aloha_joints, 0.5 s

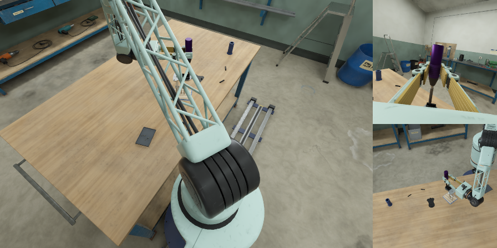R joints 28 60 96 -62 102 -21, 461 -562 306, -85 -52 1, -52 85 1, 36. Torso joints 166. Base. Camera 19 149 825, 31 -49 -81, -84 -54 0
[0.491, 1.053, 1.681, -1.085, 1.779, -0.368, 0.20, 0.166, 0.000, 0.000, 0.000]

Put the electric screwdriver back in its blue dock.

[0.571, 1.006, 1.719, -1.328, 1.699, -0.404, 0.14, 0.166, 0.000, 0.000, 0.000]
